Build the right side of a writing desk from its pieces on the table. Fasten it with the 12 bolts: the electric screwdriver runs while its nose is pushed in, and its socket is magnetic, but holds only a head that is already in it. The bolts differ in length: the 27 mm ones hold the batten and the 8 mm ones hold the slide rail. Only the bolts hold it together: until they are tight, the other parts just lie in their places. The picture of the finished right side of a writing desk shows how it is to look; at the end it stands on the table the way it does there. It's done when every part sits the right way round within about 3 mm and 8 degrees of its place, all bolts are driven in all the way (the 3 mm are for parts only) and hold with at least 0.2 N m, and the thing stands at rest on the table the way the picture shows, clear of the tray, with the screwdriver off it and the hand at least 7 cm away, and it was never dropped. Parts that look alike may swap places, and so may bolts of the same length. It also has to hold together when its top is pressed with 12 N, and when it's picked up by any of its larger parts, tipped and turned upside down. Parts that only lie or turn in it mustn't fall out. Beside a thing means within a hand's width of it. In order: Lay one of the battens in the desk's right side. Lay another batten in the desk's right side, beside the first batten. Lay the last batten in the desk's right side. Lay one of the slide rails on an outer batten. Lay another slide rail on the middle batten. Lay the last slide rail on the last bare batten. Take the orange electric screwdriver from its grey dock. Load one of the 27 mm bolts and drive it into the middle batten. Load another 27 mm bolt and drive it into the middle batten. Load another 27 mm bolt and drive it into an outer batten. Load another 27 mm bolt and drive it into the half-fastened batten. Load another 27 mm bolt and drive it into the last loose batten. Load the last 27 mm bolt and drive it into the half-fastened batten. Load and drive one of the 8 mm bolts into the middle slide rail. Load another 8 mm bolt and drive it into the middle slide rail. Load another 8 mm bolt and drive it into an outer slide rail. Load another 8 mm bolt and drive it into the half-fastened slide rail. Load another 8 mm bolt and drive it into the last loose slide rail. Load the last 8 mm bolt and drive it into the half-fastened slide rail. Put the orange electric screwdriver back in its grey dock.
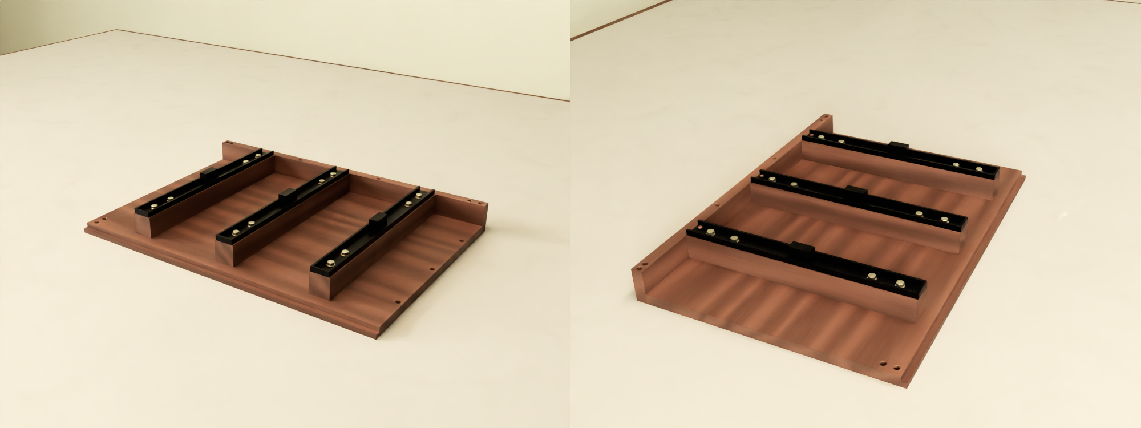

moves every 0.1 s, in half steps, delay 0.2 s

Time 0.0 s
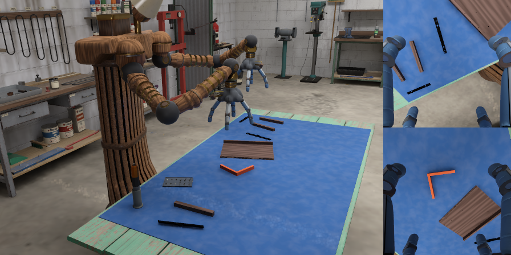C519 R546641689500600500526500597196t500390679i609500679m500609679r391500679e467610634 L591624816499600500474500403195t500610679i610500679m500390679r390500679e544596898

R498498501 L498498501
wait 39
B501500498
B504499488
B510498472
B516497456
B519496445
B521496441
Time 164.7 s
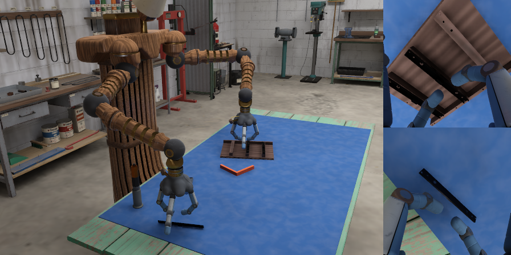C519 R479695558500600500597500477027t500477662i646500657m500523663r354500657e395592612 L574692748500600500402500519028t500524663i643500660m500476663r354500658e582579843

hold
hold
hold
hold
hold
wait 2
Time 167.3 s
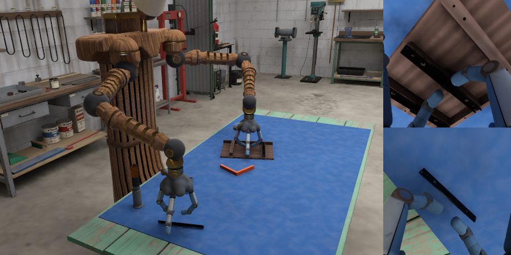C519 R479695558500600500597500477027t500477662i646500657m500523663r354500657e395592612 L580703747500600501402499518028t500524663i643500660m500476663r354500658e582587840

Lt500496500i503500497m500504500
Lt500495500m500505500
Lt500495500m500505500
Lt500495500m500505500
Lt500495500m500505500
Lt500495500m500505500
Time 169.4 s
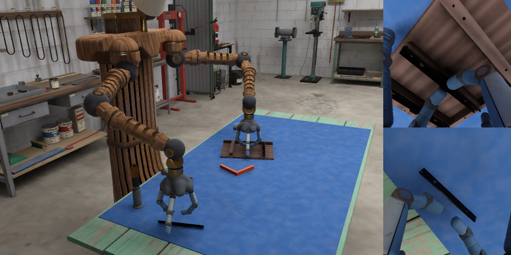C519 R479695558500600500597500477027t500477662i646500657m500523663r354500657e395592612 L580703747500600500402500519010t500513662i626500672m500484663r376500672e582586841

L496494501i497500501e502494493
L496498501
L496502501
L497504503
L498508504
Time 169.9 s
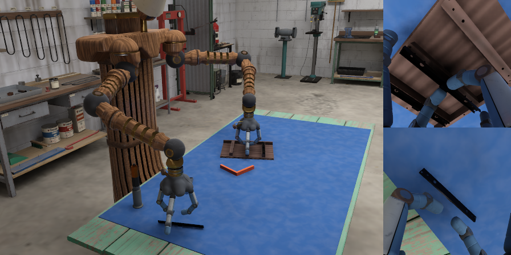C519 R479695558500600500597500477027t500477662i646500657m500523663r354500657e395592612 L579701746500600500402500518009t500513663i622500674m500484663r378500674e582585840

L500508503t500498499
hold
L499502501
L499502501
hold
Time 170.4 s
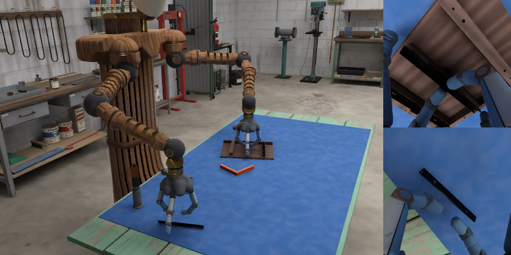C519 R479695558500600500597500477027t500477662i646500657m500523663r354500657e395592612 L579702746500600500402500518010t500513663i622500674m500484663r378500674e582586840

L500500503
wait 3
L497498503
hold
L497498503
hold
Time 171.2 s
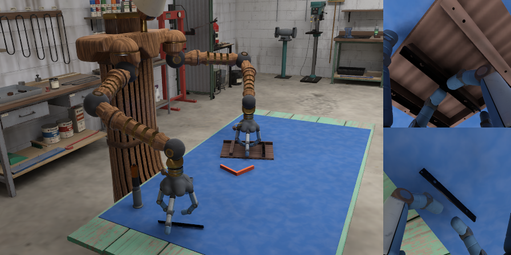C519 R479695558500600500597500477027t500477662i646500657m500523663r354500657e395592612 L579703746500600500402500518010t500513663i622500674m500484663r378500674e582586840

L501500501m501506496
L501502501
hold
L500502503
hold
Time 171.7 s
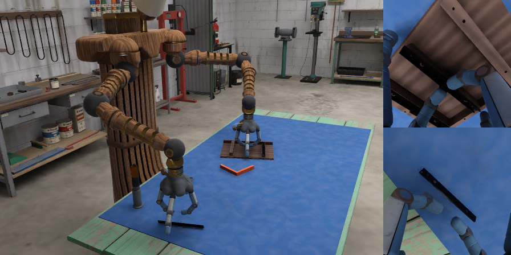C519 R479695558500600500597500477027t500477662i646500657m500523663r354500657e395592612 L579703746500600500402500518009t500513663i622500674m500484663r378500674e582586840

hold
L499502501
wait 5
Lt500499499m500505497
Lm500502499
Lt500501500m500499500
hold
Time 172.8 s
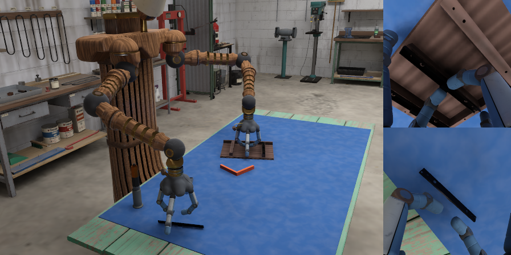C519 R479695558500600500597500477027t500477662i646500657m500523663r354500657e395592612 L579703746500600500402500518010t500514663i622500674m500484663r378500674e582587840

L500502503t500502500m500498500
Lt500502500m500497501
Lt500505500i502500499m500494501r498500499
Lt500508500i512500493m500492500r488500493
Li515500491m500495500r483500489
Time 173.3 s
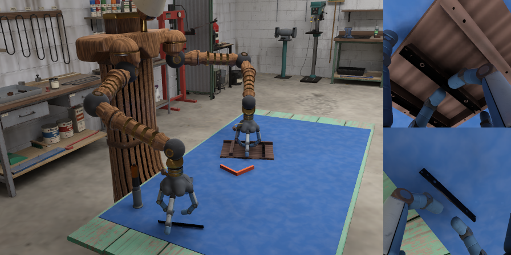C519 R479695558500600500597500477027t500477662i646500657m500523663r354500657e395592612 L579704746500600500402500518014t500516663i622500674m500483663r378500674e582587840

Li515500490r484500489
Lt500501500i512500491r488500491
Li509500493r492500494
Li506500495
Li504500497r498500498
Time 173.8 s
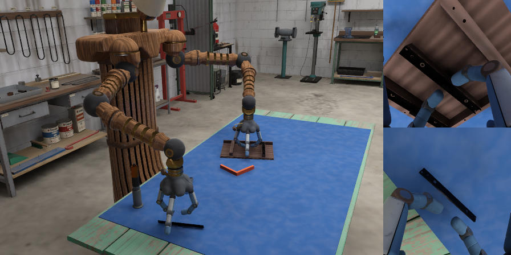C519 R479695558500600500597500477027t500477662i646500657m500523663r354500657e395592612 L579704746500600500402500518028t500524663i641500662m500476663r358500661e582587840

hold
L500492503
L500482503
L499474501
L494468503e501480499
L484464504
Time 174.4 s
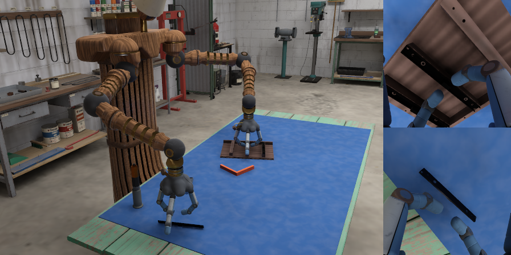C519 R479695558500600500597500477027t500477662i646500657m500523663r354500657e395592612 L579702746500600500402500519028t500524663i646500657m500476663r354500658e582586840

L473462506
L471470507
L479478506
L487488504
hold
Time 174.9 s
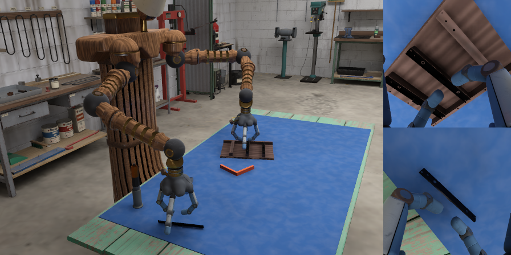C519 R479695558500600500597500477027t500477662i646500657m500523663r354500657e395592612 L574693747500600500402500518028t500524663i646500657m500476663r354500658e582580842

hold
hold
hold
hold
hold
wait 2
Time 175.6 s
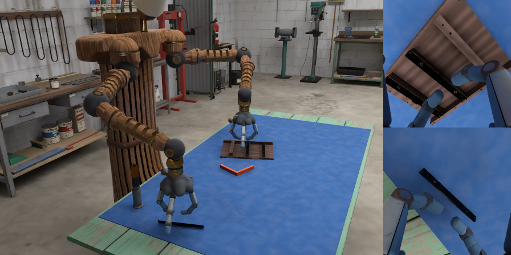C519 R479695558500600500597500477027t500477662i646500657m500523663r354500657e395592612 L573692747500600500402500518028t500524663i646500657m500476663r354500658e582579843

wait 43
R500502500
R499514493
R500530489
R502544485
R502550487
R501546499
R501534507
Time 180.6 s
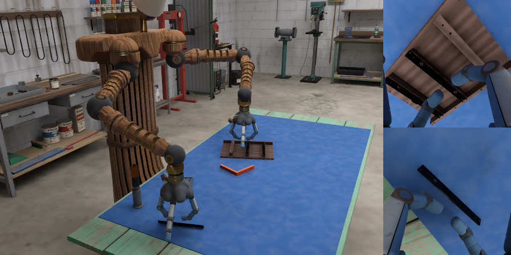C519 R479702555500600500597500477027t500477662i646500657m500523663r354500657e398597613 L573692747500600500402500518028t500524663i646500657m500476663r354500658e582579843

R502518511
R504506516e507502499
R502500517 Le500498494
R502498517e504500499
R504496516 Le500500494
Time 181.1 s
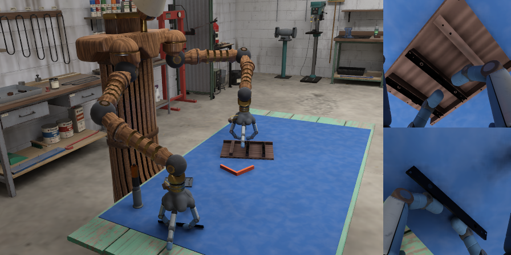C519 R480710556500600500597500477027t500477662i646500657m500523663r354500657e400602613 L573692747500600500402500518028t500524663i646500657m500476663r354500658e582579843

R502498517e500508500
R501492516 Le500496494
R501498521e499506499
R504488516 Le502498496
R502488517
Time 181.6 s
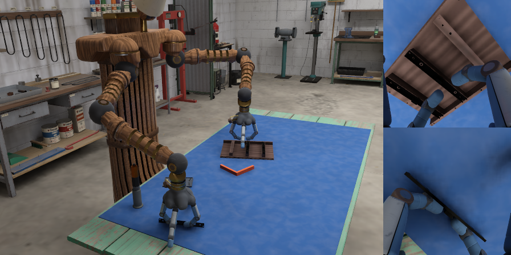C519 R481711560500600500597500477027t500477662i646500657m500523663r354500657e399601613 L573692747500600501402500518028t500524663i646500657m500476663r354500658e582579842

R504464510
R501454507500492500500
R499448501500472500500e502470496
R496454496500450500500
R493472493501432501500
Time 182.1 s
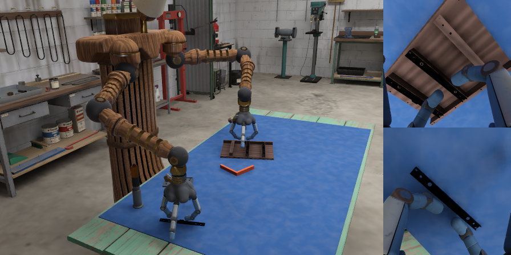C519 R482704563500600499598500479027t500477662i646500657m500523663r354500657e396597613 L573692747500600500402500518028t500524663i646500657m500476663r354500658e582579842

R492488491501422501500e509498497
R492490491500420500500
R492488491500420500500e506496500
R490488493500418500500 L500496503
R490490493500418500500e507498499
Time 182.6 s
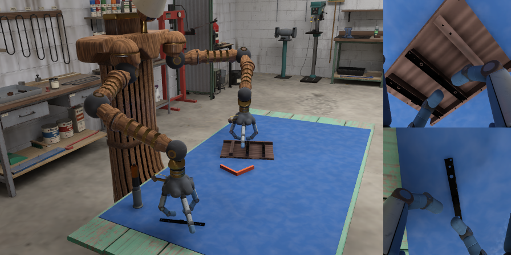C519 R480697561500600500593500535027t500477662i646500657m500523663r354500657e395593612 L573692747500600500402500518028t500524663i646500657m500476663r354500658e582579842

R490492493500422500500
R493490493500432500500
R495492494500450500500e507498499
R496494498499470499500
R499494501499488499500
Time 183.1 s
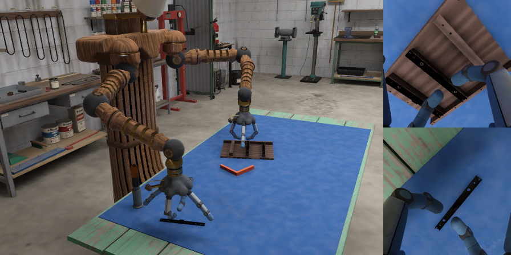C519 R478695558500600500537500593027t500477662i646500657m500523663r354500657e394592612 L573692747500600500402500518028t500524663i646500657m500476663r354500658e582578842

hold
hold
hold
R500498503
hold
hold
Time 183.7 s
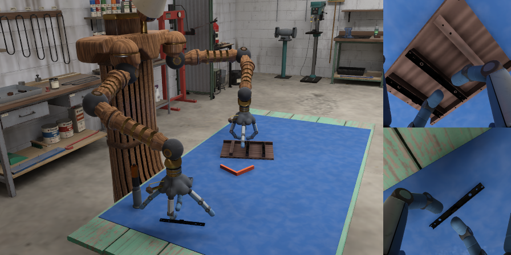C519 R478695557501600500524500597027t500477662i646500657m500523663r354500657e394592612 L573692747500600500402500518028t500524663i646500657m500476663r354500658e582579842

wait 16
R501504510
R505514520
R513532532
R523548542499498501500
R520552536
R511546520e524526502
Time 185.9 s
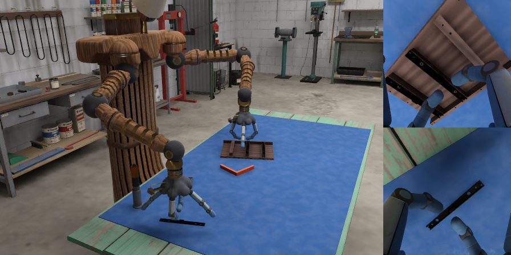C519 R479699561501600500524500597027t500477662i646500657m500523663r354500657e394594612 L573691747500600500402500518028t500524663i646500657m500476663r354500658e582579842

R504534510
R501522504
R499512501
hold
hold
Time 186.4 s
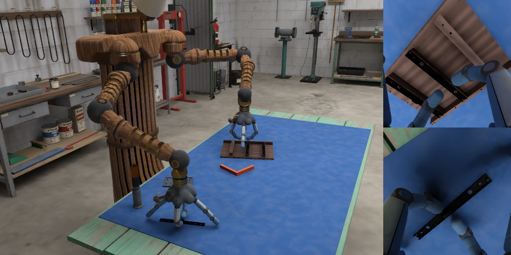C519 R482710566500600500523500597027t500477662i646500657m500523663r354500657e397600613 L573692747500600501402500518028t500524663i646500657m500476663r354500658e582578842

Rt500503500m500496500
Rt500504500m500495500
Rt500504500m500495500
Rt500504500m500495500
Rt500504500m500495500
Rt500504500m500495500
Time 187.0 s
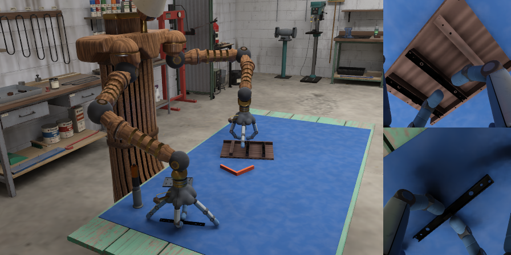C519 R482711565500600500523501597019t500480662i646500657m500519663r354500657e397601613 L573692747500600500402500518028t500524663i646500657m500476663r354500658e582578842

Rt500504501m499500500
Rt500499500m500499499
Rt500501498i498500502m500496497r503500502
Rt500502497i493500506m500494496r507500506
Ri492500506r508500506
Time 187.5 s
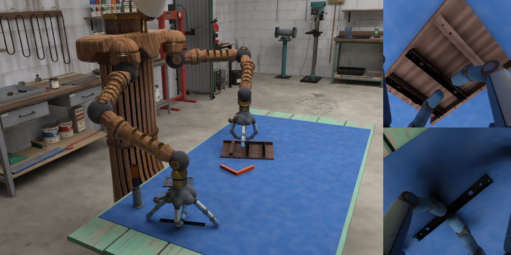C519 R482711565500600499523501597012t500485663i646500657m500516663r354500657e397600613 L573692747500600500402500518028t500524663i646500657m500476663r354500658e582578842

Rt500502499i492500506r508500506
Ri492500506m500496498r508500506
Ri492500505r507500505
Ri492500505r508500505
Ri492500505r508500505
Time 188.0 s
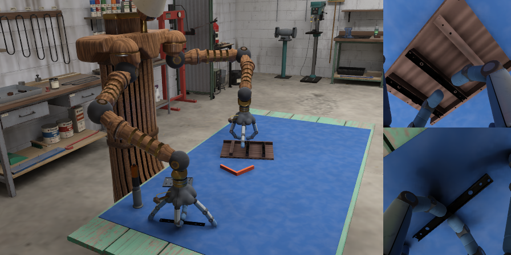C519 R482711565500600499523501597011t500484662i636500665m500514662r364500665e397600613 L573692747500600500402500518028t500524663i646500657m500476663r354500658e582578842

Rr508500505
hold
Ri493500504
hold
R498500504i493500504
R500496503i495500504
R500490503
R501478504i494500504r506500504
R500470503i492500505r506500504
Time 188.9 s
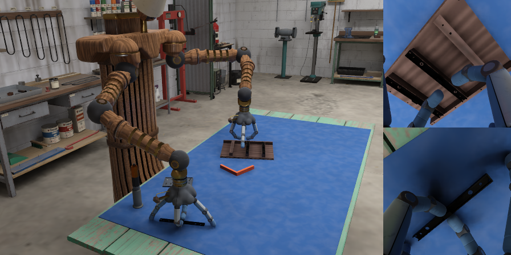C519 R482710565500600499523501597010t500484662i632500667m500514662r367500667e397600613 L573692747500600500402500518028t500524663i646500657m500476663r354500658e582579842

R501470501i493500504r505500503
R501478501r504500503
Ri498500501
hold
hold
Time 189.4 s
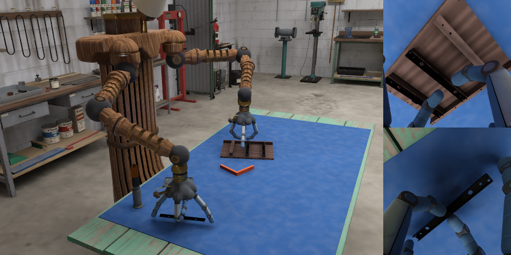C519 R483705566500600499523501597010t500484662i623500674m500514662r376500673e396597613 L573691747500600500402500518028t500524663i646500657m500476663r354500658e582578842

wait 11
Rt500503498
hold
hold
Rm500496497
R500494503 L500496503
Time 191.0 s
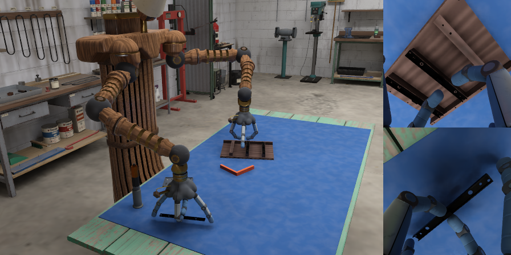C519 R483704565500600500523500597010t500484662i622500674m500514663r377500674e396597613 L573692747500600500402500518028t500524663i646500657m500476663r354500658e582578842

R500480503 L498486504
R498462504r500500499 L498472507
R502438511500498500500 L499454525
R509422522500496500500e499458496 L504442548e490458548
R520420545500490500500 L507442570
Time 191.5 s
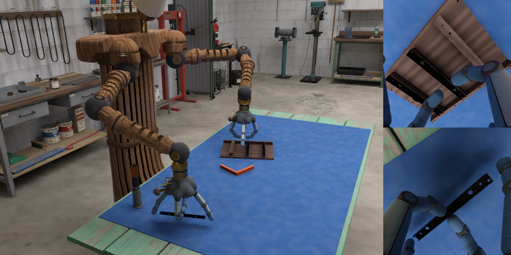C519 R483701566500600499523501597010t500485662i622500674m500514663r378500674e395595613 L573688748500600500402500519028t500524663i646500657m500476663r354500658e582577843

R527434568501484501500 L513450584e476458580
R531462586503478500500r500500501e509478497 L512454592
R533482595503476500500 L511452594
R533496597500476500500e519494496 L508452588
R532504599500476500500 L505456585e455468578
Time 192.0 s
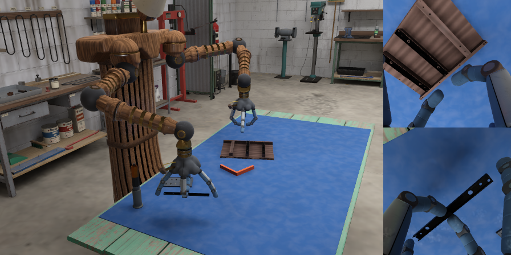C519 R489683580500600499511501599010t500485662i622500674m500514663r377500673e393585612 L575674767500600500402500518028t500524663i646500657m500476663r354500658e576564864

R532500596503476500500 L508454582
R532498596503476500500r500500499 L510454584
R533500597503476500500e538504497 L508454585e445464567
R536496598500476500500 L510450584
R539496598500476500500 L507452587e435464563
